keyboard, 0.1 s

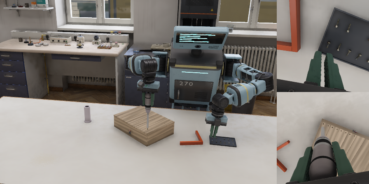R 57 621 1420, 0 100 0, -97 0 26, 33. L 431 828 1448, -10 99 -4, 99 10 -7, 7. Base. Camera 1643, 0 37 93, 100 -1 0

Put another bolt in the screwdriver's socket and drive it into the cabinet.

R> a1 f2 x33 L> d1 f5 e1 l1
